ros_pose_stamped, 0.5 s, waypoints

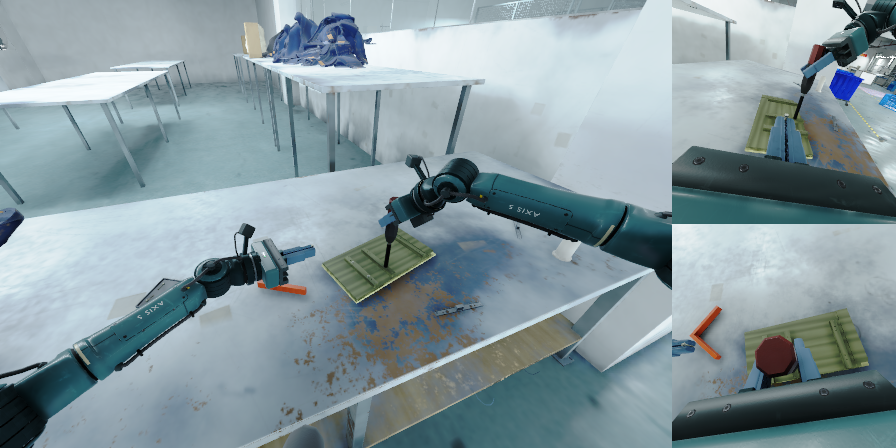R 618 -193 940, 58 31 -75, 48 -88 1, 30. L 576 8 891, 42 -90 -11, -91 -42 0, 2. Base. Camera 116 -9 1288, 82 -8 -57, -10 -99 0
right_pose: {position: {x: 0.6182, y: -0.1930, z: 0.9402}, orientation: {x: -0.908, y: -0.231, z: -0.340, w: 0.083}}
right_gripper: {position: 0.0296}
left_pose: {position: {x: 0.5757, y: 0.0076, z: 0.8914}, orientation: {x: 0.629, y: -0.400, z: 0.562, w: 0.360}}
left_gripper: {position: 0.0016}
base: {forward: 0.0000, left: 0.0000, turn_left: 0.000}

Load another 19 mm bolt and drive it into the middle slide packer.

right_pose: {position: {x: 0.6191, y: -0.1938, z: 0.9350}, orientation: {x: -0.909, y: -0.231, z: -0.337, w: 0.084}}
right_gripper: {position: 0.0002}
left_pose: {position: {x: 0.5763, y: 0.0074, z: 0.8909}, orientation: {x: 0.629, y: -0.400, z: 0.561, w: 0.360}}
left_gripper: {position: 0.0000}
base: {forward: 0.0000, left: -0.0002, turn_left: 0.000}
